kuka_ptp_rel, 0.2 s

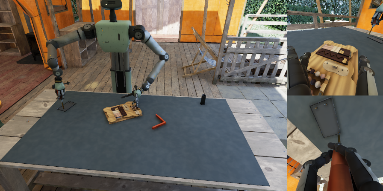R joints 64 61 -81 92 -74 -22 59, 507 -421 150, 9 -13 -99, 51 86 -7, 24, tips 0 -12 142, 23 -9 143, 0 30 148, -23 -2 145. L joints -16 48 -44 98 14 20 118, 420 161 94, 74 -64 -21, -65 -76 0, 126, tips 0 76 145, 23 -102 130, 0 -74 147, -23 -102 129. Torso joints 860. Base. Camera 1806 425 987, -85 -7 -52, -8 100 0

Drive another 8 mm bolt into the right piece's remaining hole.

R: PTP_REL {A1 -0.04, A2 -0.01, A3 0.05, A4 -0.02, A5 -0.01, A6 -0.01, A7 -0.02}
R: GRIP(9.6)
R: SET_index({index_x 0.0, index_y 0.1, index_z 0.1})
